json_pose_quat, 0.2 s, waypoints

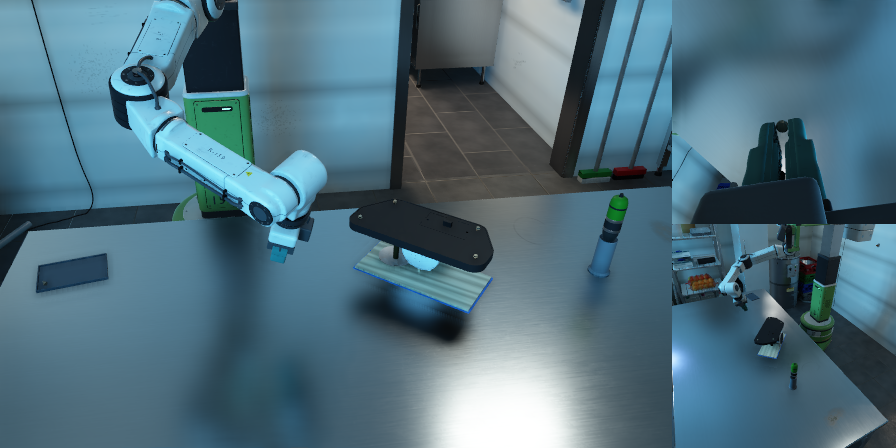R 784 136 154, -37 -16 -92, 91 -29 -31, 8. Base. Camera 1736 107 844, -83 12 -55, 14 99 0
{"arm": {"position": [0.784, 0.136, 0.154], "rotation": [0.048, -0.777, -0.595, 0.198], "gripper": 0.008}, "base": [0.000, 0.000, 0.000]}

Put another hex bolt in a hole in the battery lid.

{"arm": {"position": [0.788, 0.192, 0.163], "rotation": [0.072, -0.762, -0.627, 0.148], "gripper": 0.006}}
